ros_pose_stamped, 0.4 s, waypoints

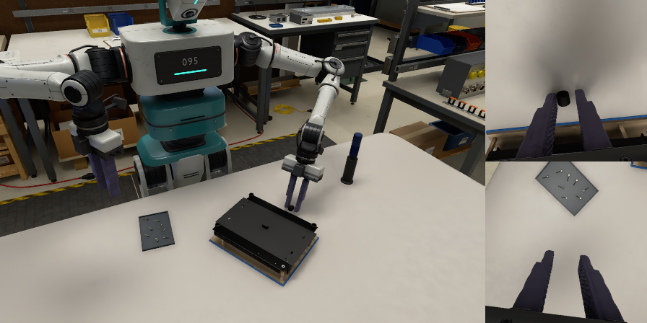R 378 -302 260, 0 0 -100, 89 46 0, 34. L 411 245 20, 15 -27 -95, 87 50 0, 26. Base. Camera 1088 -300 782, -73 38 -57, 44 90 2
right_pose: {position: {x: 0.3781, y: -0.3019, z: 0.2603}, orientation: {x: 0.522, y: 0.853, z: -0.002, w: 0.001}}
right_gripper: {position: 0.0345}
left_pose: {position: {x: 0.4109, y: 0.2450, z: 0.0199}, orientation: {x: 0.495, y: 0.855, z: -0.078, w: 0.134}}
left_gripper: {position: 0.0259}
base: {forward: 0.0000, left: 0.0000, turn_left: 0.000}

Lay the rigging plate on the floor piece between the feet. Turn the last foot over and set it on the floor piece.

right_pose: {position: {x: 0.3780, y: -0.3016, z: 0.2603}, orientation: {x: 0.522, y: 0.853, z: -0.003, w: 0.002}}
left_pose: {position: {x: 0.4087, y: 0.2474, z: 0.0209}, orientation: {x: 0.478, y: 0.825, z: -0.152, w: 0.260}}
base: {forward: -0.0001, left: 0.0000, turn_left: 0.000}
